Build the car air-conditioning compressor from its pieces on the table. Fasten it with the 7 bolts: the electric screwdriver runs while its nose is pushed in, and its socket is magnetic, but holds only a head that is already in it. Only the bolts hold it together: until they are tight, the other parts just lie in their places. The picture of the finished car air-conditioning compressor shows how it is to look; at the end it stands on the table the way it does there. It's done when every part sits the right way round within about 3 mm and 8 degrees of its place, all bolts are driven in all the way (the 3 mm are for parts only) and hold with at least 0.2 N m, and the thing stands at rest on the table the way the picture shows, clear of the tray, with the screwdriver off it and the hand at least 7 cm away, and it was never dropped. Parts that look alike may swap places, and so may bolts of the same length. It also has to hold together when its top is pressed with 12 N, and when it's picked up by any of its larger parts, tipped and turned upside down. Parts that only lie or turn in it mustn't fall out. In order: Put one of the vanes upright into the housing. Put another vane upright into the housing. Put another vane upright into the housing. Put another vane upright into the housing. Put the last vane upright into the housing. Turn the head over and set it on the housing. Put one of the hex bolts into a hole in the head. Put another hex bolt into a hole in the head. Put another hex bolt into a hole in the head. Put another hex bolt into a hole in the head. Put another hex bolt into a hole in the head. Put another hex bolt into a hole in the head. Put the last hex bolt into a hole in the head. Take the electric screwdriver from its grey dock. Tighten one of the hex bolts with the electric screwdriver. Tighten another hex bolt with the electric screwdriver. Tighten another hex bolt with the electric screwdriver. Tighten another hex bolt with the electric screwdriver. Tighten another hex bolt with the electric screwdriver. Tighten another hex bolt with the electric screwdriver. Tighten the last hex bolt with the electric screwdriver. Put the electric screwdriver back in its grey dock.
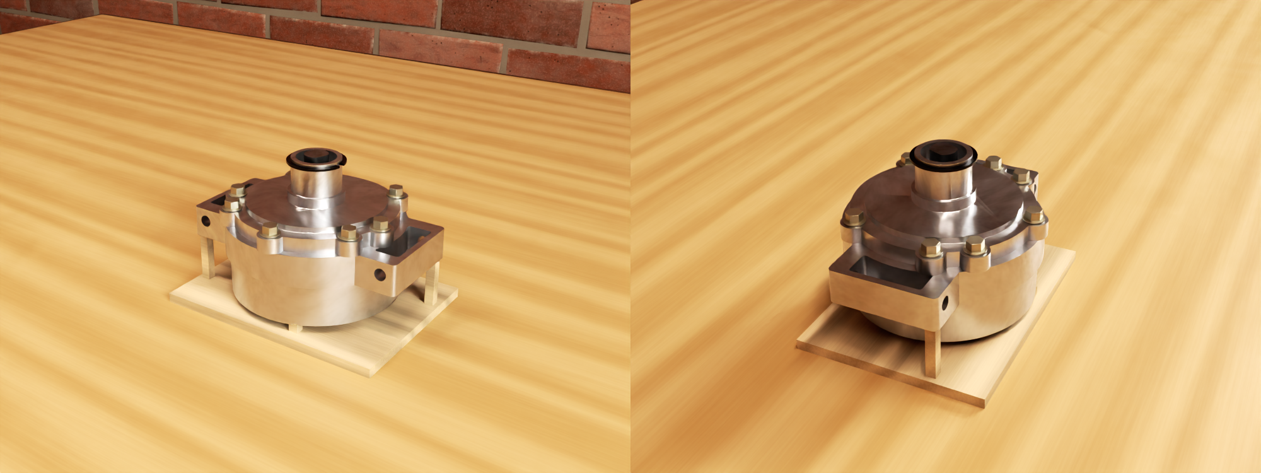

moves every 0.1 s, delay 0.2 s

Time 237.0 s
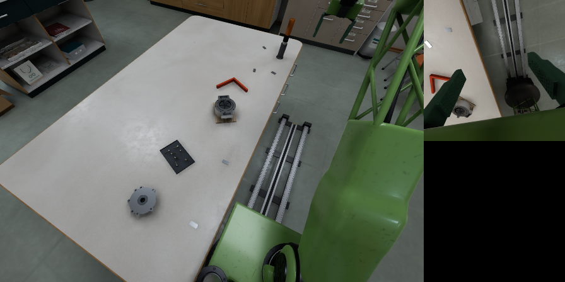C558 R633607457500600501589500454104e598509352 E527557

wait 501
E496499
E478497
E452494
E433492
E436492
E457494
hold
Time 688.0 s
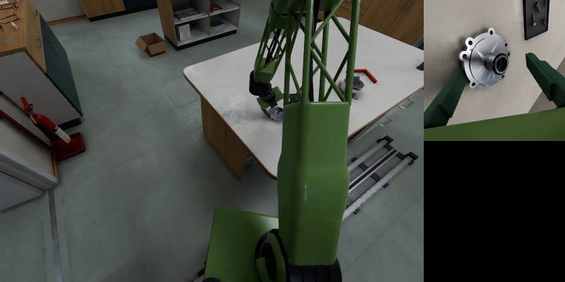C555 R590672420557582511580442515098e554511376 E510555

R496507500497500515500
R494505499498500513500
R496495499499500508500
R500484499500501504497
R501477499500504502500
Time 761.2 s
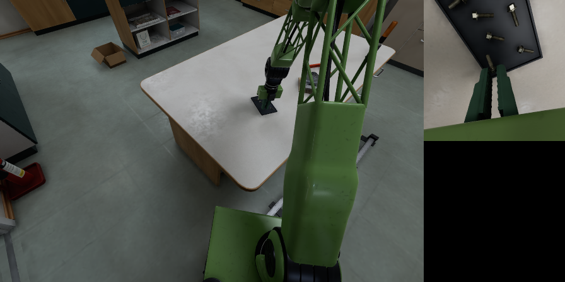C555 R573676426501600496600500509010e568512376 E510555

R501493502
R501496501
hold
hold
R500500500
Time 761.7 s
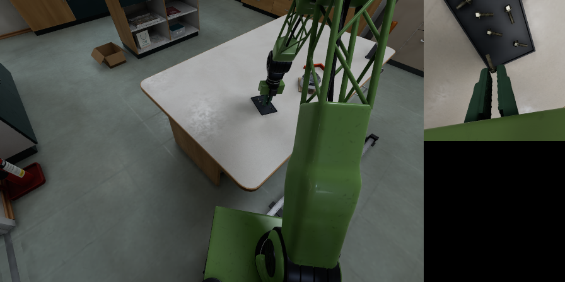C555 R574671427501600496600500509010e567508372 E510555

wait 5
B497502491
B492506474
B487511456
B483513444
B481513441
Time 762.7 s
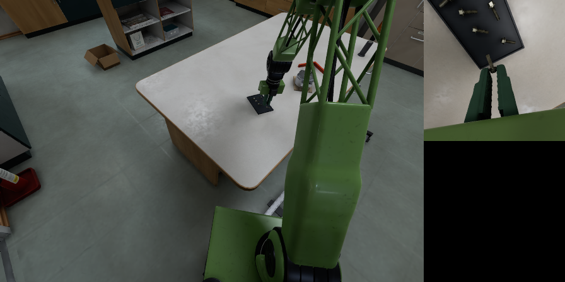C555 R574671427501600495600500509010e566508372 E510555

B483511446
B487508459
B493503478
hold
hold
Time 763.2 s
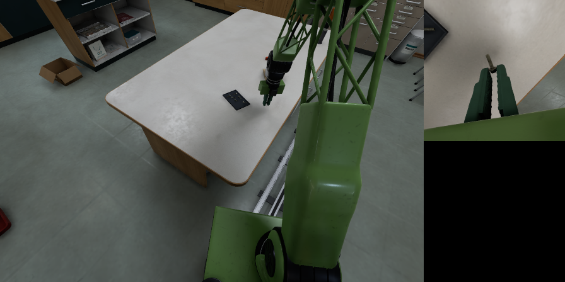C555 R574671427500600496600500509010e566508372 E510555

hold
hold
hold
hold
hold
hold
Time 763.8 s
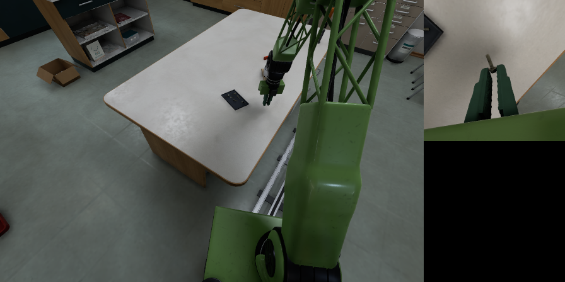C555 R574671427501600496600500509010e567508372 E510555

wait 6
R502499503498503500500
R505498507495506500500
R507497511492509500500
R509497514490512500500
R510497517489513500500
R510497518489514501500
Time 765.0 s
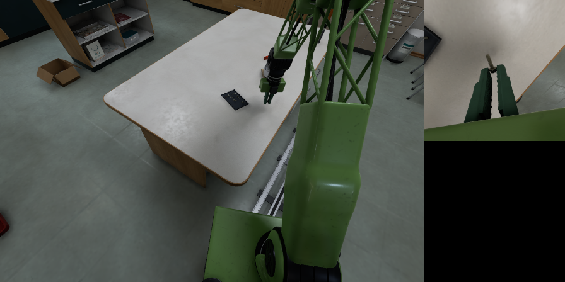C555 R575670429500599489600500501010e569510374 E510555

R510496519489514502500
R510495519489514503500
R509496519489514503500
R508496518489514503500
R509496519489514504500
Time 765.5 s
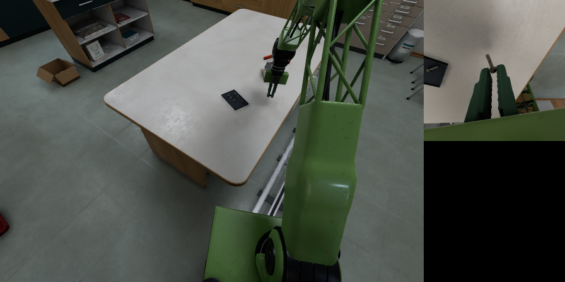C555 R581668439492595470597500475010e575521383 E510555

R510497519490514505500
R509497521490514506500
R508495521490514506500
R509495520490514507500
R509494519491515507500
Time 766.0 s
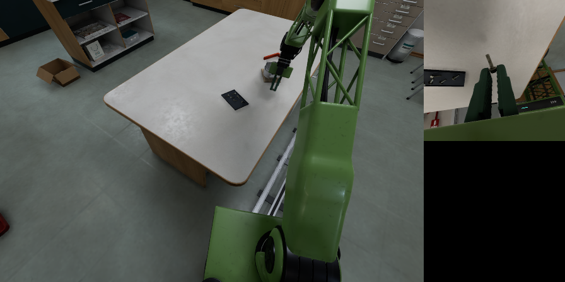C555 R586665450475586456587500451010e584535392 E510555

R509495520491515508500
R508494520492514508500
R508494521492514509500
R507494522493515509500
R507495523493515509500
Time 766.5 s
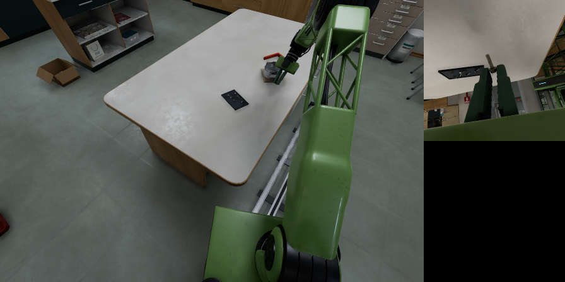C555 R591662460453574452572500430010e595550399 E510555

R507493523493515510500
R508494524494515511500
R508495525495515511500
R508495525495515511500
R508495525496515511500
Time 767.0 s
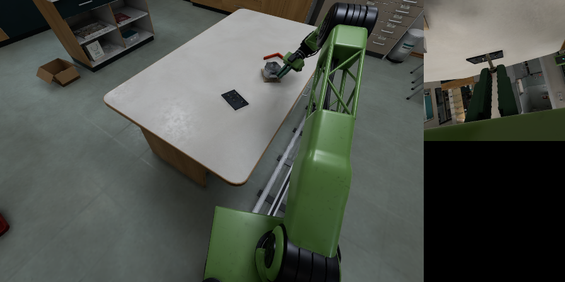C555 R595659473429558459550500414010e607565403 E510555

R510494526496515511500
R510493525497515511500
R510494525498515512500
R511493523498515512500
R511493525498515512500
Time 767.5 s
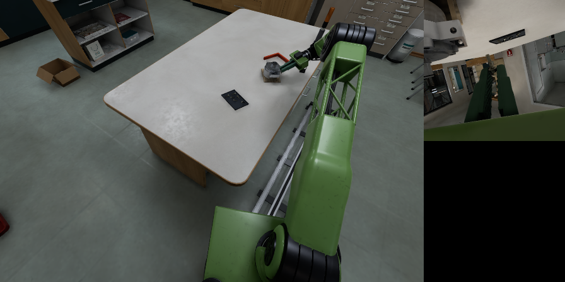C555 R600655486411539476526500403010e617579405 E510555

R509493525499515512500
R509496525500514511500
R507499523500513510500
R501507518500509507500
R495512510500505504500
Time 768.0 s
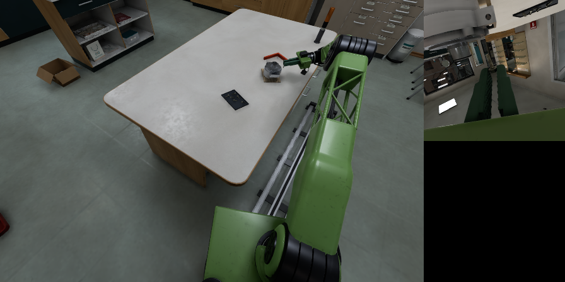C555 R606652499402519499501500400010e624588405 E510555

R494511504
R497507502
R499504501
R499502500
hold
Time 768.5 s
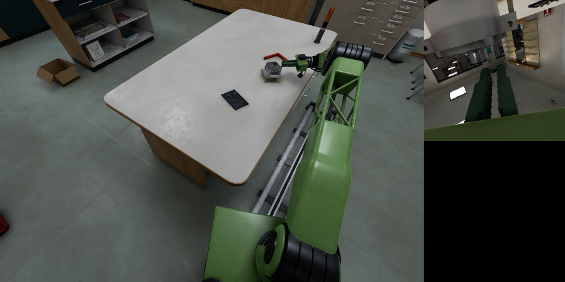C555 R605656504401512508492500400010e625593406 E510555

hold
hold
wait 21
R499501498
R499502497
R499502498
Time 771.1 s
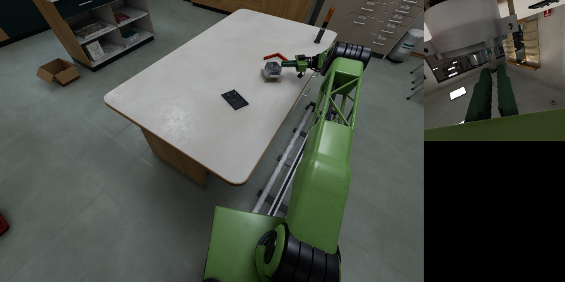C555 R605656504401512508492500400010e624594406 E510555

R499503498
R498503498
R498502498
R499502499
R500502500
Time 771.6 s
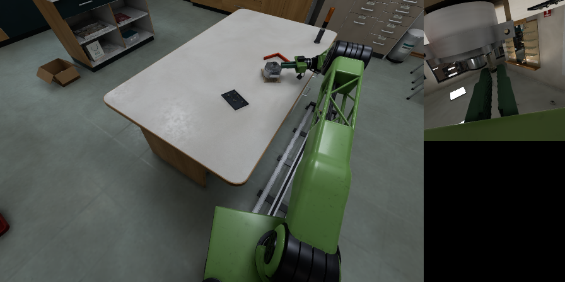C555 R604658502401512508492500400010e624593406 E510555

R500502500
R500503500
R501503500
R501504500
R500503500
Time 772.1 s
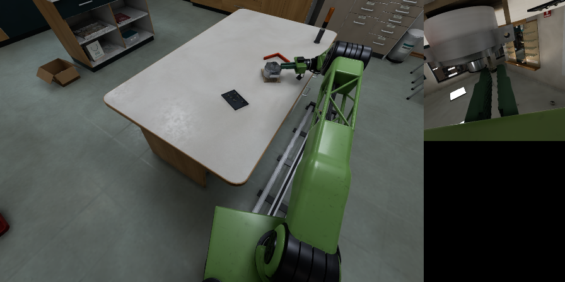C555 R604659502401512508492500400010e624593406 E510555

R500504500
R500504500
R500503500501501500500
R500502500
R500503499500500500500
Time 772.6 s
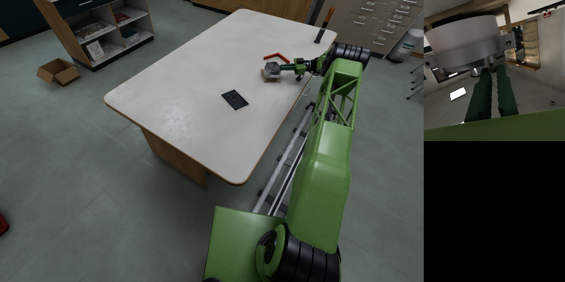C555 R604661502401512508492500400010e625595406 E510555

R500504500
R499503500
R500500500
hold
hold
hold
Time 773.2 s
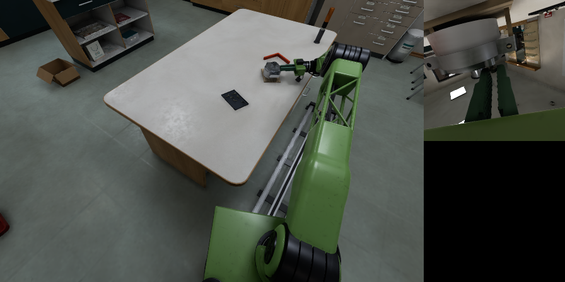C555 R604662502401512508492500400010e625595406 E510555

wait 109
R500500500500500500515
R500500499500500500507
hold
hold
R499499501
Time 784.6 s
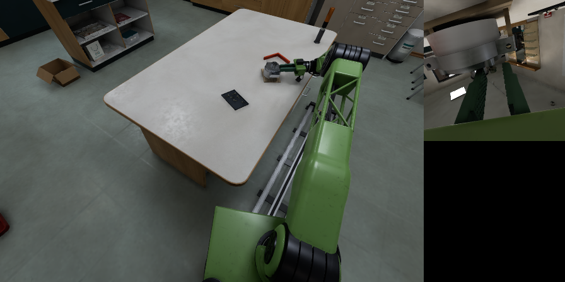C555 R604662502401512508492500400018e625595406 E510555

R499492500500500499500
R497484498500501498500
R491485492499504494500
R483493487498508489500
R479496483498510486504
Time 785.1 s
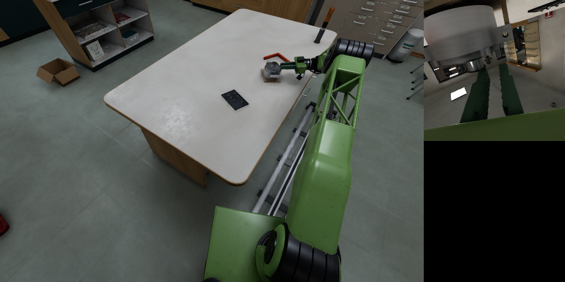C555 R603658501402514510490500400017e624591405 E510555

R479498482497510484500
R479501483496510484500
R478501483496510484500
R477504483495509484500
R476505484495509484500
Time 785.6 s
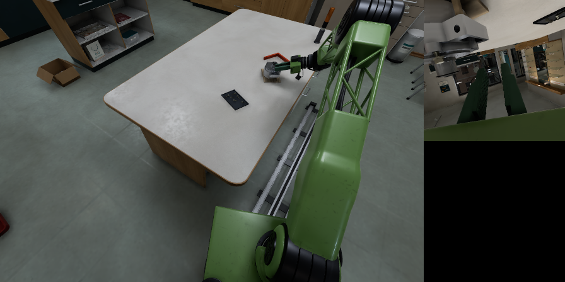C555 R592656493412539526472500404021e615558397 E510555

R474508486494510485500
R472510487493510485500
R470514489493510486500
R469516489493510486504
R469517489492510486500
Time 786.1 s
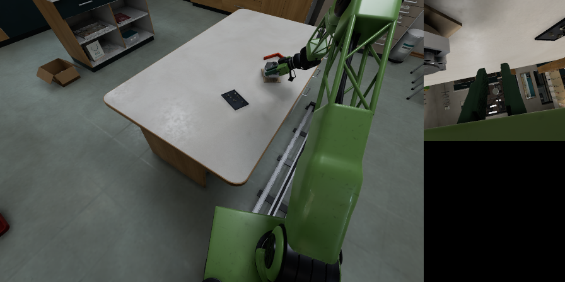C555 R578661485431564535455500411021e599536389 E510555

R470516489491511486497
R471515488491511487500
R472513486491510487500
R475510484490509488500
R477509483490509489500
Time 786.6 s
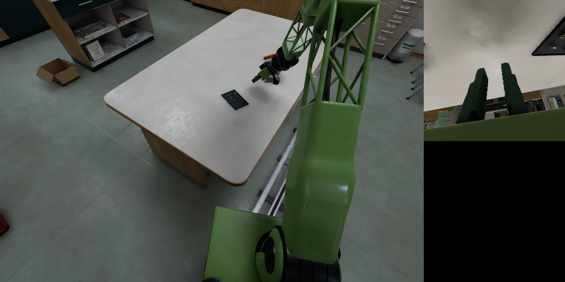C555 R562669478456583535438500421023e579526386 E510555

R480506483490509490500
R483503484491508491504
R485502485491507491500
R485503484491507492500
R483503484491507492497
